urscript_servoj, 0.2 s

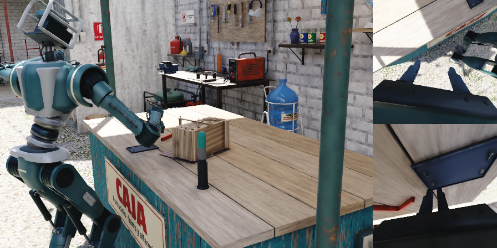R joints 20 45 -32 108 -117 66 155, 456 -179 32, 29 49 -82, -85 53 1, 12. L joints 105 82 -89 114 -70 87 -36, 391 323 274, 11 -32 -94, -94 -34 0, 69. Torso joints 367. Base. Camera -1024 -1475 599, 79 56 -24, 57 -82 -3
servoj([0.3445, 0.7813, -0.5561, 1.8795, -2.0452, 1.1581, 2.7085]) # right
rq_move(227) # right
servoj([1.8274, 1.4242, -1.5579, 1.9869, -1.2213, 1.5204, -0.6267]) # left
rq_move(94) # left
set_torso([0.367])
set_base([0.000, 0.000, 0.0000])

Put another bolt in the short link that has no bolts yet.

servoj([0.2788, 0.8024, -0.5076, 1.8366, -1.9071, 1.0408, 2.5136]) # right
set_base([0.000, 0.000, 0.0001])
